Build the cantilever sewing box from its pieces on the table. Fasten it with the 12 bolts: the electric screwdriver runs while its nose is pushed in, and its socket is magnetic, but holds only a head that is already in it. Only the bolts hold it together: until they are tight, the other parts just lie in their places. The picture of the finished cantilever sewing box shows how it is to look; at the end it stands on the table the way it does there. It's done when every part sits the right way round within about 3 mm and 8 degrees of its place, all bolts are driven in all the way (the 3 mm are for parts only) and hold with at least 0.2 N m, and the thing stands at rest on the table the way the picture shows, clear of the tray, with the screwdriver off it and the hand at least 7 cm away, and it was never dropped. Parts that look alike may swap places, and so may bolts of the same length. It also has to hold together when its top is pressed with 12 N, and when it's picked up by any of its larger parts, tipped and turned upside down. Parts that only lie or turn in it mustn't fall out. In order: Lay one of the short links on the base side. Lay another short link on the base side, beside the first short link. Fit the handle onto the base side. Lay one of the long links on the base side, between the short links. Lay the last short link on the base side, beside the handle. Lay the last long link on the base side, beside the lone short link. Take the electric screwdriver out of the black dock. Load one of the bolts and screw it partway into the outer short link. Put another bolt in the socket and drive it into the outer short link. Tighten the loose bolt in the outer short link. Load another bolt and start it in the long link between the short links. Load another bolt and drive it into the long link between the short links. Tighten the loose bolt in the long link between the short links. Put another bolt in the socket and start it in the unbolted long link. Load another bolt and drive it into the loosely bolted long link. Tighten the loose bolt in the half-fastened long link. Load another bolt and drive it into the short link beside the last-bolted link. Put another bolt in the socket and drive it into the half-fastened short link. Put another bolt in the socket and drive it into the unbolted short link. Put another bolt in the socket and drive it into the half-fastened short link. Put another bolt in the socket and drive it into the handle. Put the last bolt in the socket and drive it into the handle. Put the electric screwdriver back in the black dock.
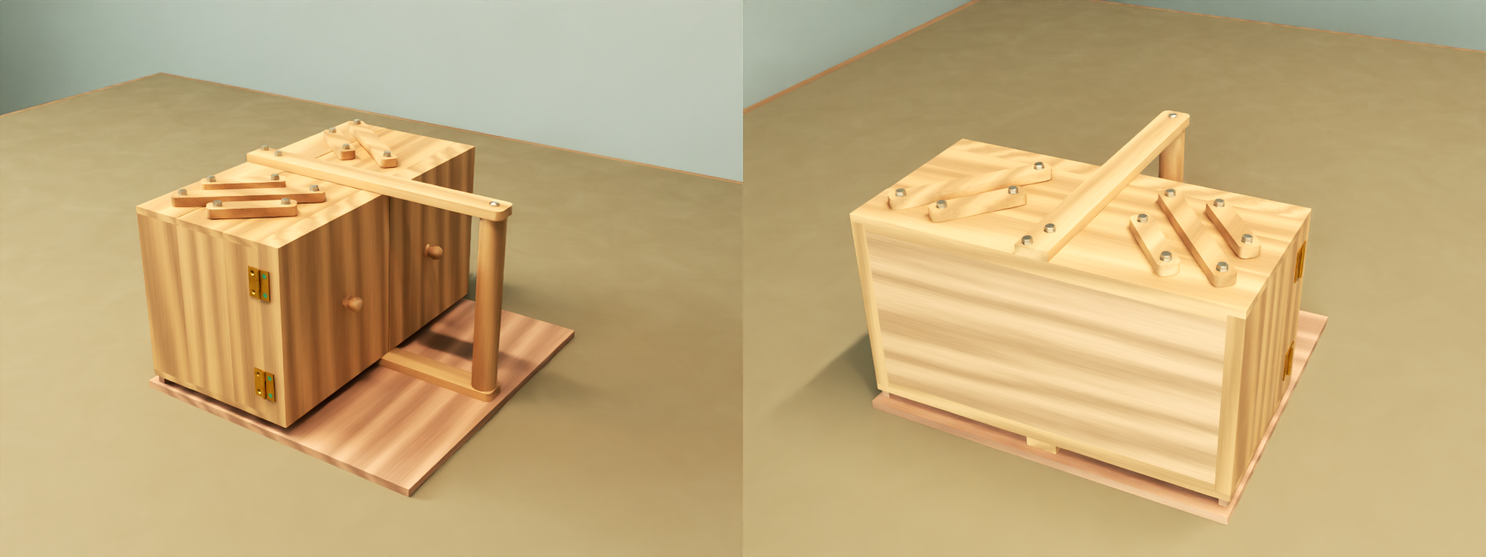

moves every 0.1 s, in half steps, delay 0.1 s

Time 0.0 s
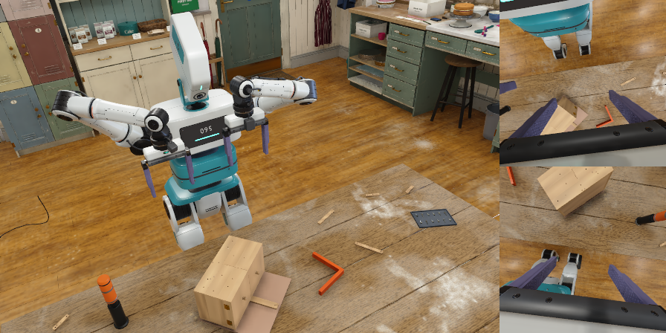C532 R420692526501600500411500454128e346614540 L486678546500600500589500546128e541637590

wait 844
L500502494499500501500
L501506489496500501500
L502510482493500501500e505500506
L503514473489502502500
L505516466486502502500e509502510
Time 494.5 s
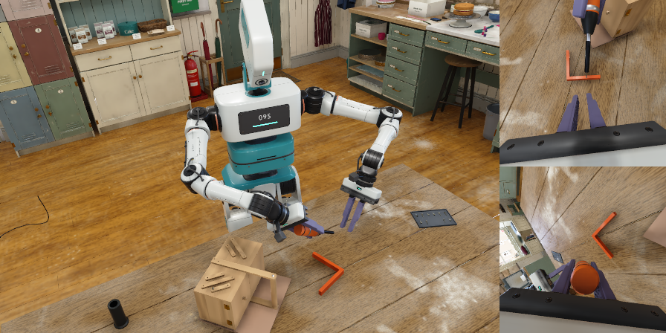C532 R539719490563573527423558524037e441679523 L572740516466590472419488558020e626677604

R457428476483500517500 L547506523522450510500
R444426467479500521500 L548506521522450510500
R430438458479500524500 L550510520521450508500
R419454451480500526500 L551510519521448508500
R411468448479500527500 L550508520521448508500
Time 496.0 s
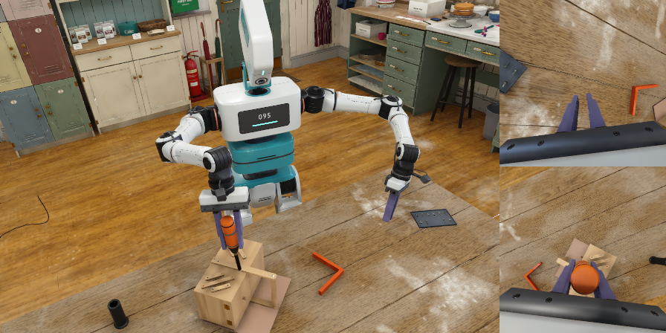C532 R472693451503597477400504505037e425649524 L614747533479596483450475417020e630673619

R466514480492500509500 L550508520514446504503
R488520492 L550508523514446504496
R500514500 L551506521514446504500
R503506503 L551506519513446502500
L550506520513446502500
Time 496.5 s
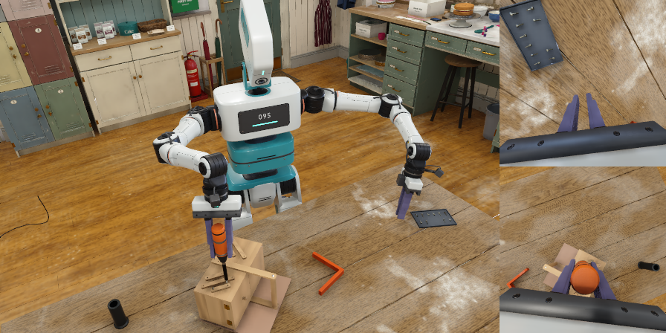C532 R467697448499596474400500505037e423650524 L628749539484598486499486401019e631672622

L548508521514446501500
L550508520513446499500
L551508519510446499500
L553508520510446499500
L551508521510446499500
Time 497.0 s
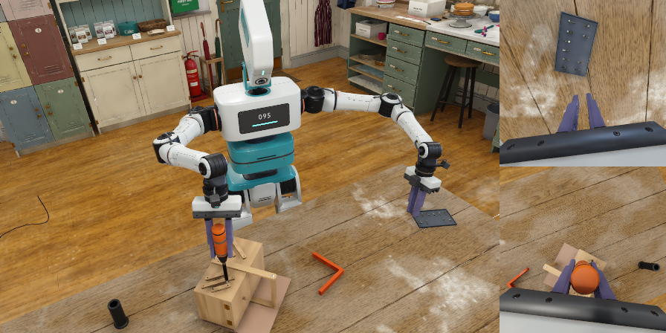C532 R467697448499597474400500505037e423650524 L643751545489599490550497413019e631672623

L550508520510446499500
L551506521508446500500
L551506521507446499500
L553506523509444498500e500494494
L551506521509444498503
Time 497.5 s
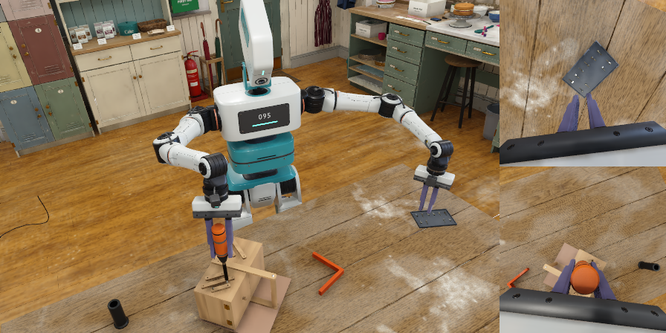C532 R468697448499597474400500505037e423650524 L656753551493600494587503451019e631672622

L551504519507446496500
L551508519507446496500
L550510520504446496500
L546512518504450496496
L544516517504454496500
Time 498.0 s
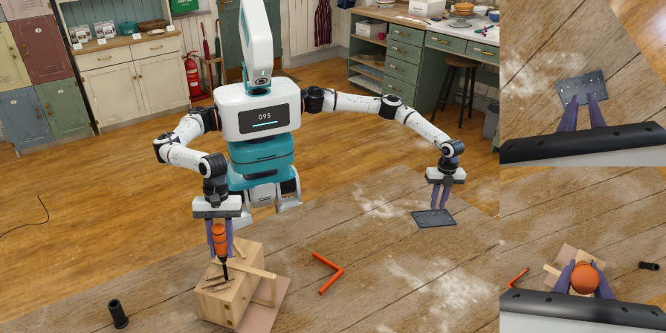C532 R468697448499597474400500505037e423650524 L670756557498600498600502500022e630673619

L533526513504462496500
L521536508502474496505
L511536506500486497500
L505528503
L501518501
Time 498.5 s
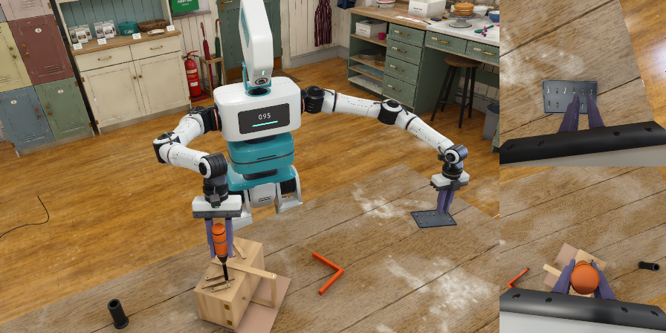C532 R468697448499597474400500505037e423650524 L675764559500600500598500522017e629677615

hold
hold
L500500500
hold
hold
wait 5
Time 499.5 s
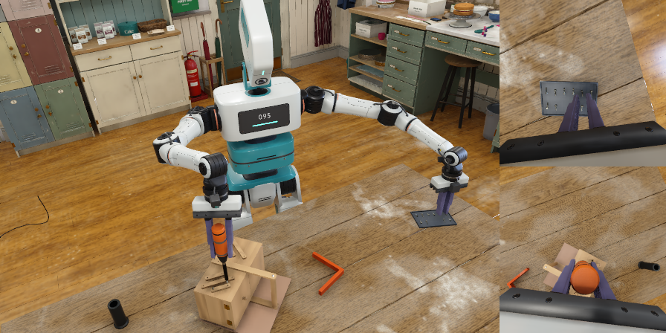C532 R467697448499597474400500505037e423650524 L675765559500600500598500522017e629677614

hold
hold
hold
hold
hold
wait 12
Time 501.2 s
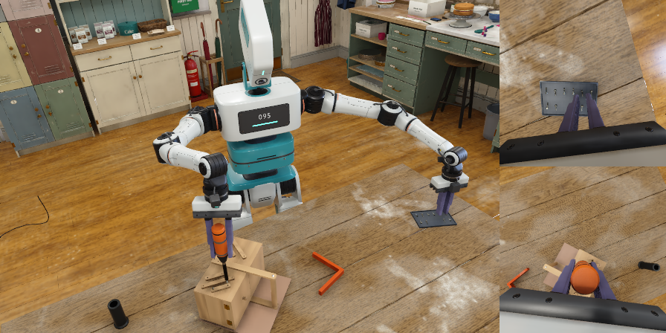C532 R467697448499597474400500505037e423650524 L675765559500600500598500522017e629677614

hold
hold
hold
hold
hold
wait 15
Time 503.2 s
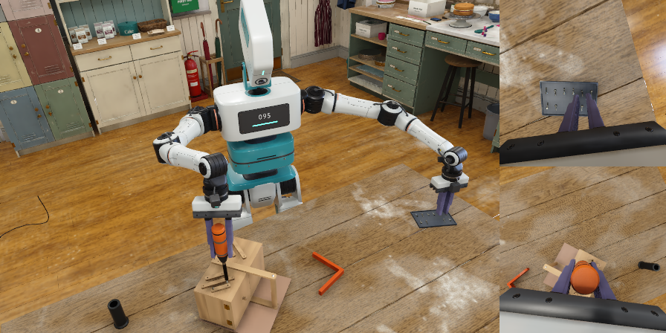C532 R467697448499597474400500505037e423650524 L675765559500600500598500522017e629677614

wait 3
R500498500
R500504503
R501512504
R500510503
R500506500
R500502500
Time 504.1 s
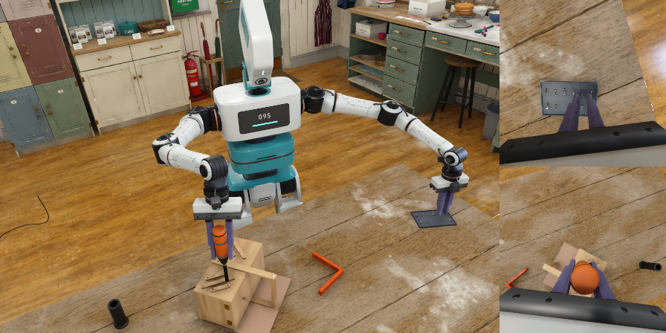C532 R468700449499597474400500505037e422652524 L675765559500600500598500522017e629677614

R500502500
R500502500
R500502500
R500502500
R500502503
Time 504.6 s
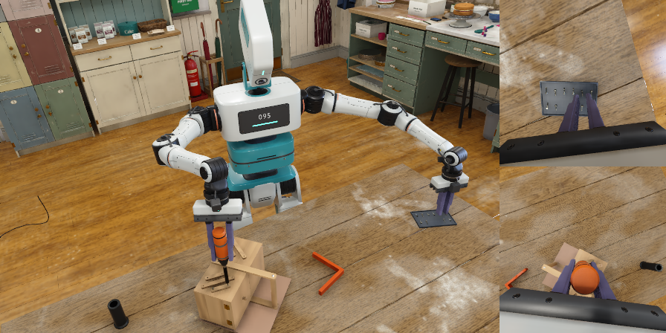C532 R468701448499597474400500505037e422652524 L675765559500600500598500522017e629677614

hold
hold
hold
R500496500
hold
hold
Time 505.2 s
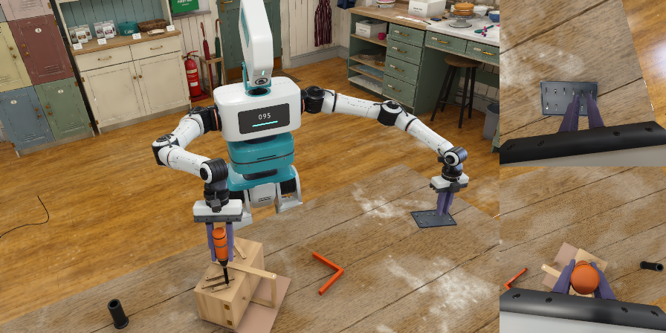C532 R467701448499597474400500505037e422653524 L675765559500600500598500522017e629677614

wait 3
R501498501
R501500501
hold
R500500500
R500500503
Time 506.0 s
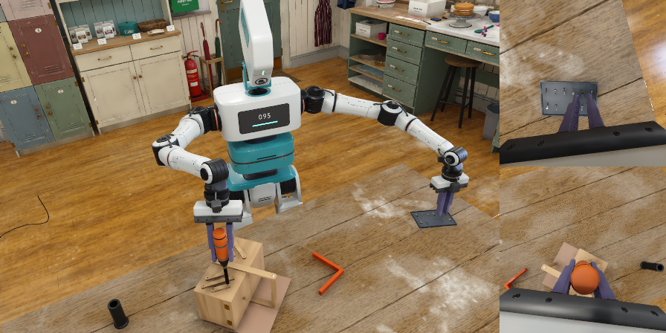C532 R468702448499597474400500505037e422653524 L675765559500600500598500522017e629677614

R500500503
R499500501
R500502500
hold
hold
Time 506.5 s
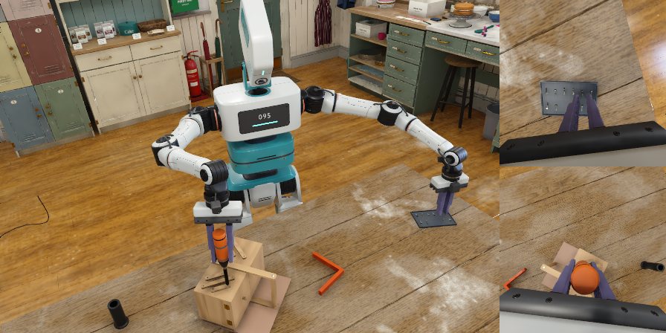C532 R467703449499597474400500505037e422653524 L675765559500600500598500522017e629677614

hold
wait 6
R500500500
R500504500
R500508500
R500510500
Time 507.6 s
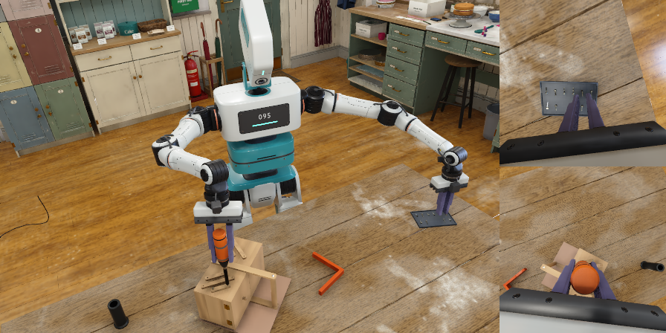C532 R467703449499596474400500505037e422653524 L675765559500600499598500522017e629677614

R500510500
R500512500
R500512500
R500512500
R500512500
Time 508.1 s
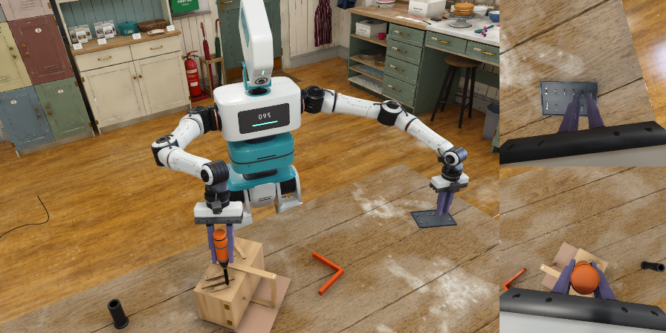C532 R467703449499596473400500505037e421654524 L675765559500600499598500522017e629677614

R500514500
hold
hold
R500514500
hold
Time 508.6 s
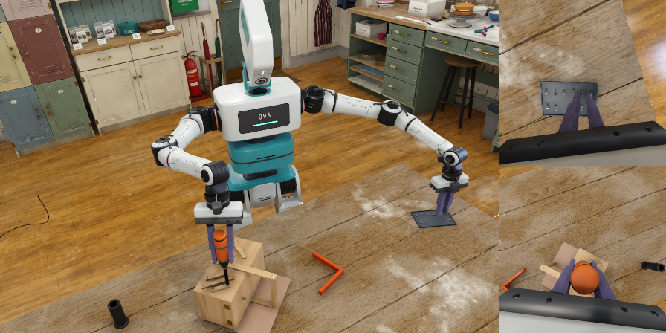C532 R468704449499596473400500505037e421654524 L675765559500600499598500522017e629677614

R500514500
hold
R500516500
hold
hold
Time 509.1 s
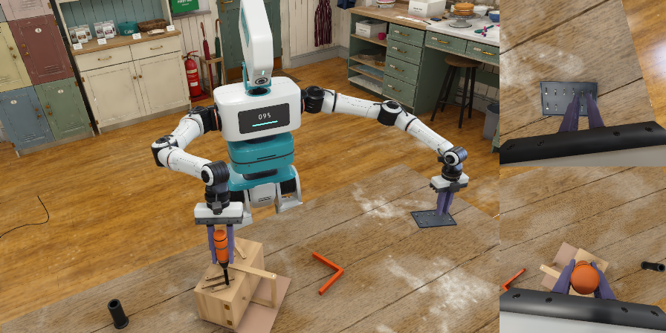C532 R468704449499596473400500505037e421654524 L675765559500600499598500522017e629677614

hold
hold
hold
hold
hold
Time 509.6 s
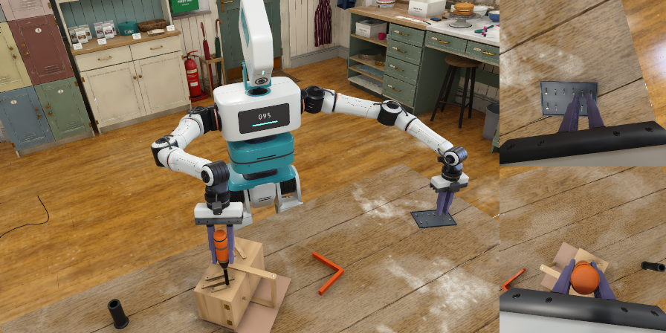C532 R468704449499596473400500505037e421654524 L675765559500600499598500522017e629677614

R499516499
hold
hold
hold
hold
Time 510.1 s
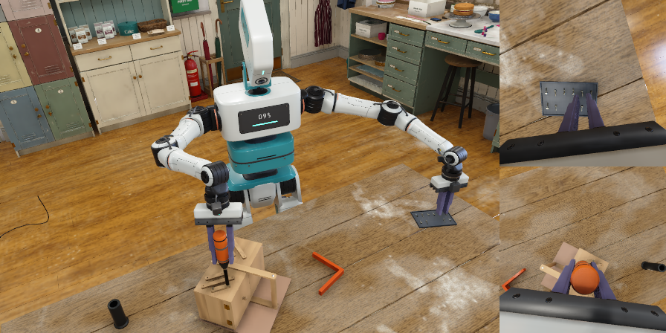C532 R467704449499596473400500505037e421654524 L675765559500600499598500522017e629677614

hold
hold
R500516500
hold
hold
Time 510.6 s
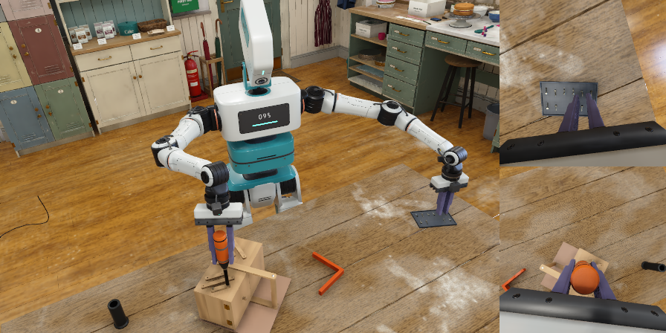C532 R468705449499596473400500505037e421654524 L675765559500600499598500522017e629677614

hold
hold
hold
hold
R500516500
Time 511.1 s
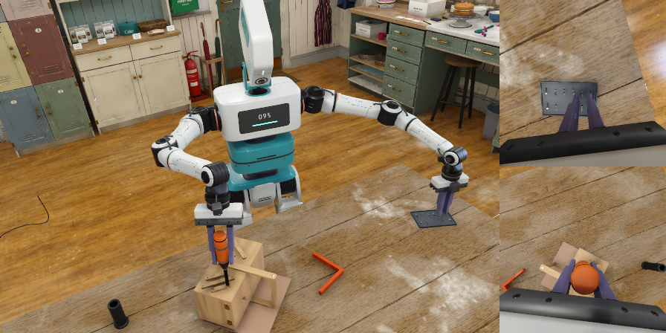C532 R468705449499596473400500505037e421654524 L675765559500600499598500522017e629677614

hold
hold
hold
hold
R500516500
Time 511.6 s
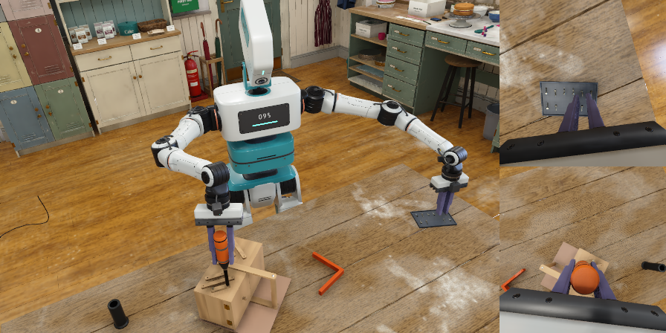C532 R468705449499596473400500505037e421654524 L675765559500600499598500522017e629677614

hold
hold
hold
hold
R500516500
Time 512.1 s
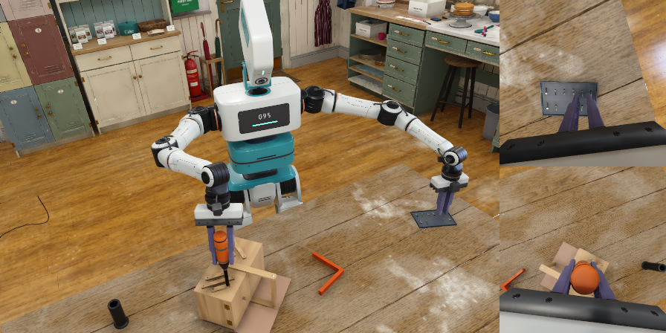C532 R468705449499596473400500505037e421654524 L675765559500600499598500522017e629677614

hold
hold
hold
hold
hold
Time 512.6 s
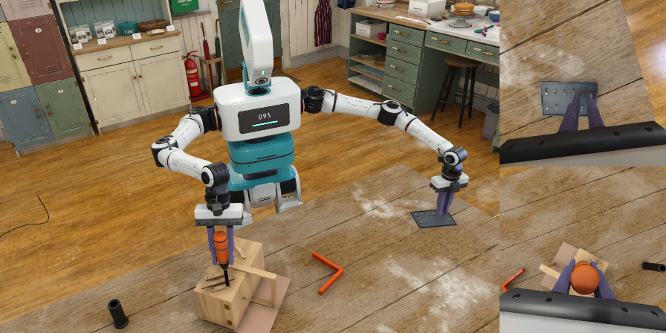C532 R468705449499596473400500505037e421654524 L675765559500600499598500522017e629677614

hold
hold
hold
hold
hold
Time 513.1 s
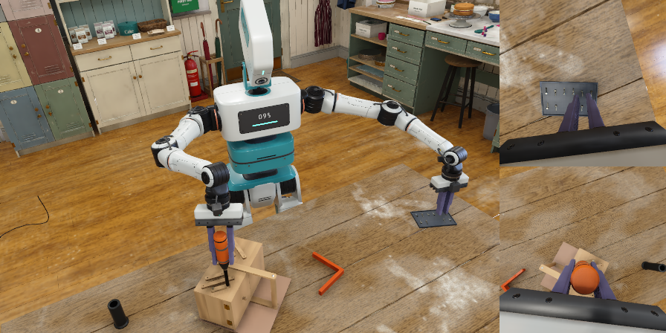C532 R468705449499596473400500505037e421654524 L675765559500600499598500522017e629677614

L501500499500500500493
L500504500500502500500
L499508499501504501500
L500512500503506500500
L500512500501508499500
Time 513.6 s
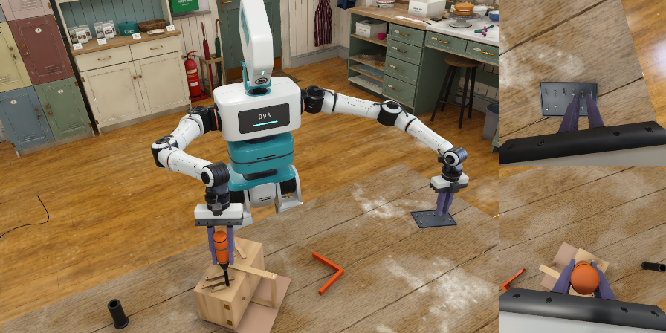C532 R468705449499596473400500505037e421654524 L675766559500600500598500520010e629678613

L500512500500506500500
L501510499500504500500
L501508499
L501508499
L500508497
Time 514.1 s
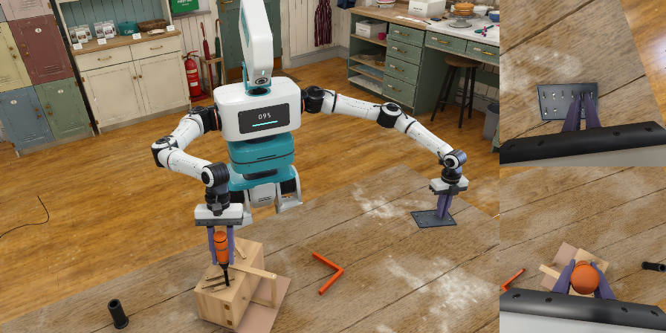C532 R468705449499596473400500505037e421654524 L675768559500600500599500515010e628679612

L500508497
L499508499
hold
R501516499 L501502499
hold
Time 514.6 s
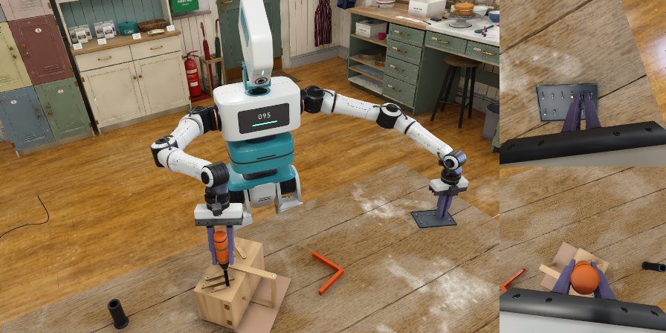C532 R467705449499596473400500505037e421654524 L675769559500600500599500516010e628679612

L499502499
L499502499
hold
hold
hold
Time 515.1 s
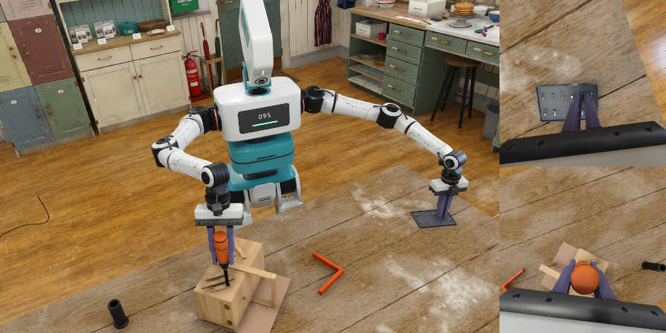C532 R468705449499596473400500505037e421654524 L675769559500600500599500516010e628679612

hold
hold
hold
hold
hold
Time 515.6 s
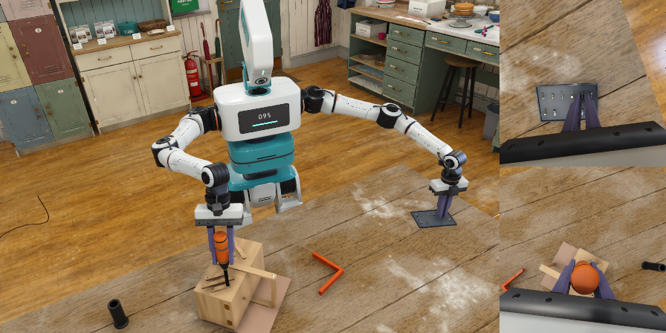C532 R468705449499596473400500505037e421654524 L675769559500600500599500515010e628679612

hold
hold
hold
L499502499500500500491
hold
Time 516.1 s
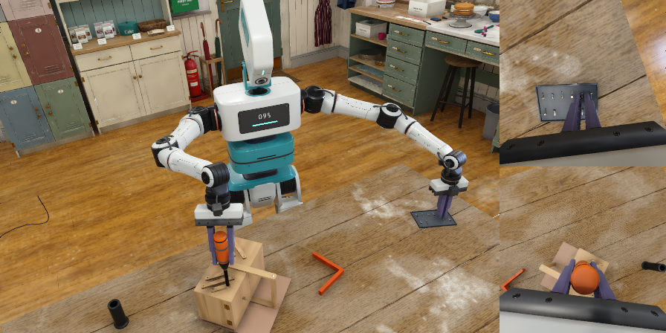C532 R468705449499596473400500505037e421654524 L675769559500600500599500515009e628679612

hold
hold
hold
hold
hold
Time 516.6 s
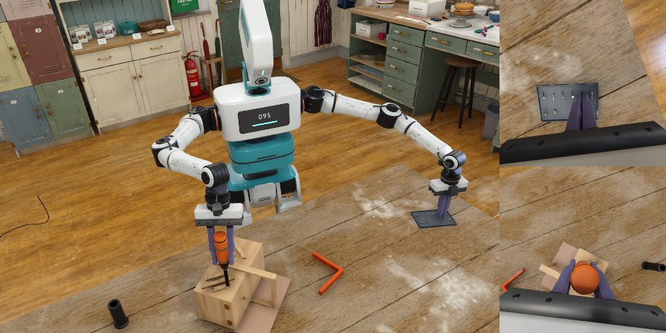C532 R468705449499596473400500505037e421654524 L675769559500600500599500515002e628679612

hold
hold
hold
hold
hold
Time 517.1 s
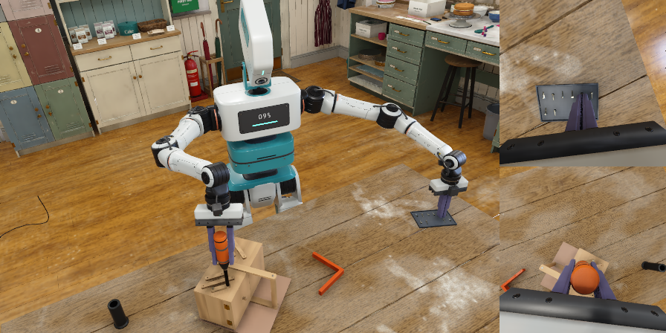C532 R468705449499596473400500505037e421654524 L675769559500600500599500515002e628679612

hold
hold
hold
hold
hold
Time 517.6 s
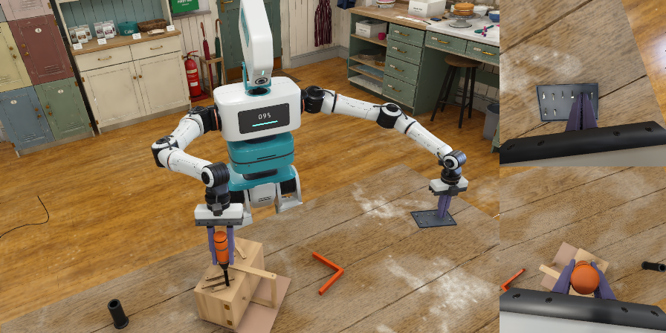C532 R468705449499596473400500505037e421654524 L675769559500600500599500515002e628679612

hold
hold
hold
hold
hold
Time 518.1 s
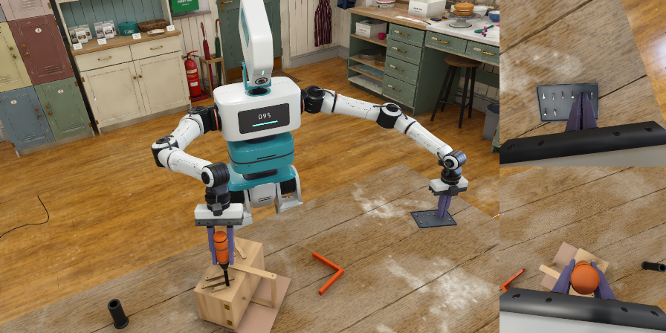C532 R468705449499596473400500505037e421654524 L675769559500600500599500515002e628679612

hold
R500510500
R500500500
R500488500
R501480501
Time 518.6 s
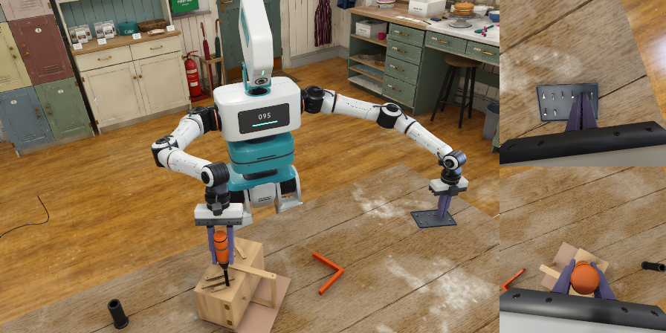C532 R467704449499596473400500505037e421654524 L675769559500600500599500515002e628679613

R497464500
R492448497
R478450490
R457460482
R451480482
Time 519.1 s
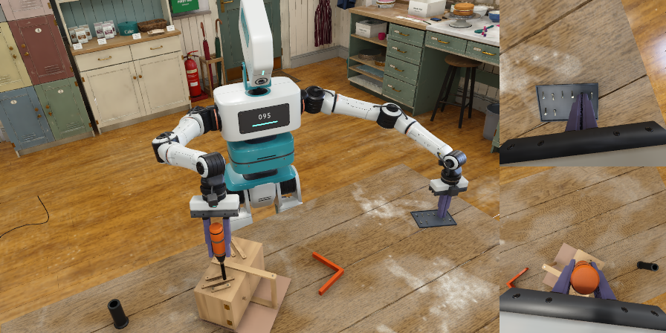C532 R464694447499597474400500504037e422649524 L675769559500600500599500515002e628679613

R461504486
R478516493
R492518497
R499514501
hold
